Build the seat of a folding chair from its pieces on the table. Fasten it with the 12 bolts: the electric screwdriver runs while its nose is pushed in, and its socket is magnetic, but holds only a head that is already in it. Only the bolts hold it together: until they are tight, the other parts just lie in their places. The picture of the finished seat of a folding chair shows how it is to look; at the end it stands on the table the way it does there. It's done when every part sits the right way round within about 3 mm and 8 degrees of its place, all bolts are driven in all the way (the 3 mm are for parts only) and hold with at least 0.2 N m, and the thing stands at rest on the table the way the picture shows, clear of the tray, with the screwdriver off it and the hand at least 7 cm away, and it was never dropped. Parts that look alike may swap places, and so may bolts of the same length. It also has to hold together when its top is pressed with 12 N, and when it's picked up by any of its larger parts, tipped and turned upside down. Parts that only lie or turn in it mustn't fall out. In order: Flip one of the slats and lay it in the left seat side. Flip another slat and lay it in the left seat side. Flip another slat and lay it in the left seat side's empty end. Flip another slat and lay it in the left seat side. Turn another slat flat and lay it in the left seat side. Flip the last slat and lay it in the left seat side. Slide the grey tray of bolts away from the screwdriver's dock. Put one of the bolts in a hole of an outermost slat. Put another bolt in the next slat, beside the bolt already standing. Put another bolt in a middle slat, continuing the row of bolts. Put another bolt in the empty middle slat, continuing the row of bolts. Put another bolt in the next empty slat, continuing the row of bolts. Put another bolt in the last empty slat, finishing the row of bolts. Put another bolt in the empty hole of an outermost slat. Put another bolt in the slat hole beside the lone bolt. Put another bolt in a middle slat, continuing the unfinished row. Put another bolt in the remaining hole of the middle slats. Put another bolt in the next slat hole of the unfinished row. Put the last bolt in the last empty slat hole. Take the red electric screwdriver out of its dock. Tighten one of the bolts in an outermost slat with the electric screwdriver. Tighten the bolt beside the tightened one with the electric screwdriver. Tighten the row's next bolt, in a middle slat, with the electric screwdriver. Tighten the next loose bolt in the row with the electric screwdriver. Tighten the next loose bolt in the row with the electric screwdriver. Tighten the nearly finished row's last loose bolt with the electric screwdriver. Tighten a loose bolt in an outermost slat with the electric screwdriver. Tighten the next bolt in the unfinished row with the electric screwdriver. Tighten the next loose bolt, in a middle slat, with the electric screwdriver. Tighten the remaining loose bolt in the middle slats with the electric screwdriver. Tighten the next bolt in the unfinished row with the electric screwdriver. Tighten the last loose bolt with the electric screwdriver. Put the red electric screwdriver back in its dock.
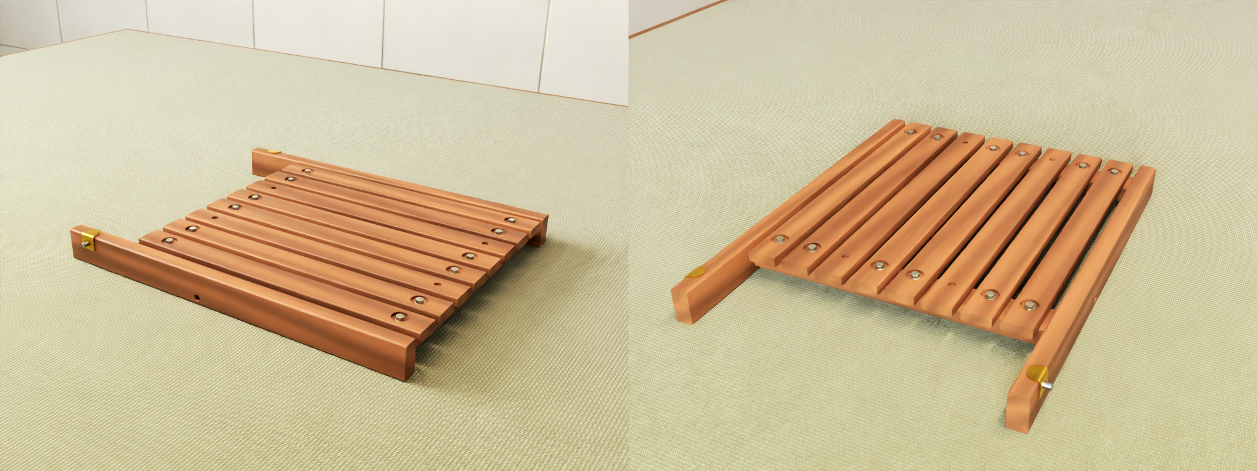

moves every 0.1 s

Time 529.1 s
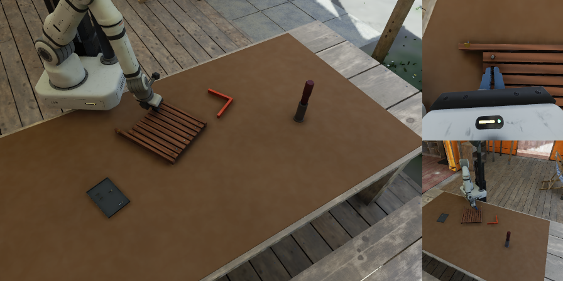C552 R440764502517594531589500454006e405620496

hold
hold
R500500500
hold
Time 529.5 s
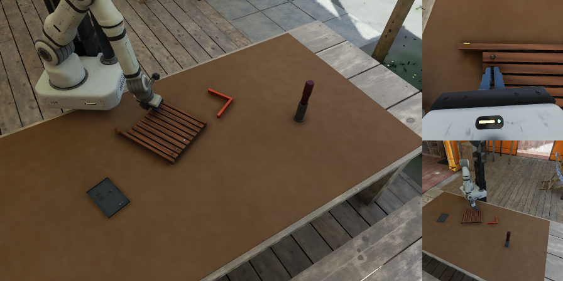C552 R440764502517594531589500454006e406620495

hold
hold
hold
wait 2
R500500500500500500514
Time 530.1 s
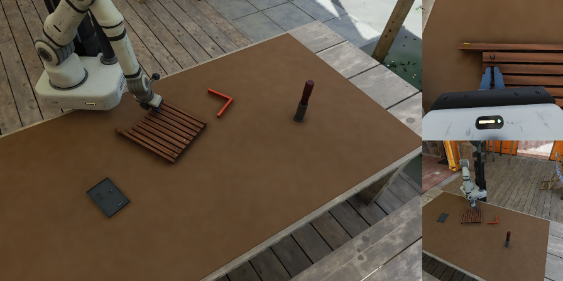C552 R440764502517594531589500454006e406621495

R500500500500500500507
hold
hold
hold
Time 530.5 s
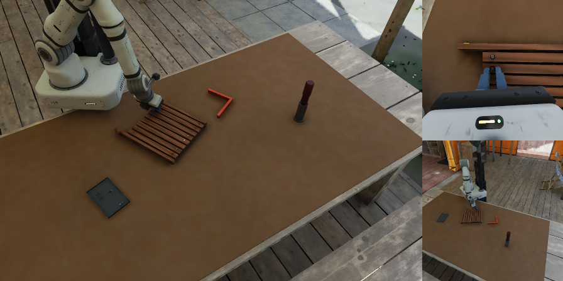C552 R440764502517594531589500454013e406621495

hold
hold
hold
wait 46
R500498499
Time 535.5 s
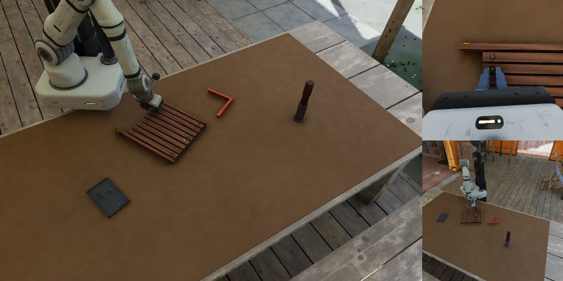C552 R440764502516594531589500454013e406621495

R499491498
R498484493498500500500
R493486479493501503500
R488494466489501506500
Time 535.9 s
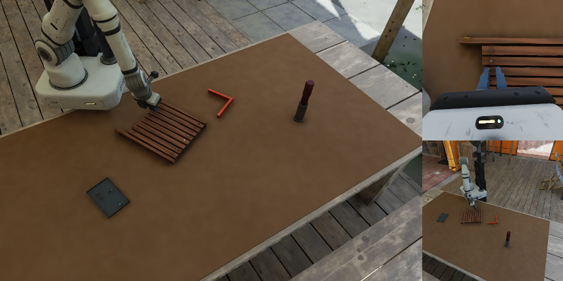C552 R438759496514596525589499454013e401617496

R488499465489501506500
R490500471491501505500
R491500475491501505500
R490500477491501505500
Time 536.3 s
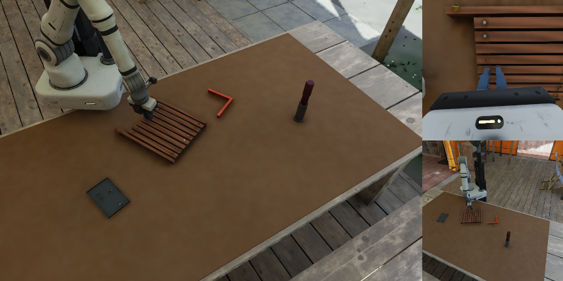C552 R433759484507599512588499453013e398615495

R490500477492501504500
R489501476492500504500
R489501476492500504500
R490500476492501505500
